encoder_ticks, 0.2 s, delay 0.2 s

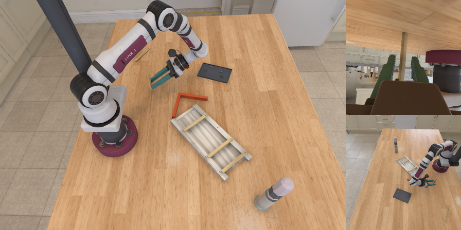R joints -43 64 83 -16 112 -24, 132 243 817, -83 -30 -47, 34 -94 0, 28. Camera 282 -392 1489, -7 57 -82, 100 3 -6
1553,2781,2995,1866,3321,1771,28

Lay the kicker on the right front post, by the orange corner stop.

1719,2791,3133,2092,3233,1811,28
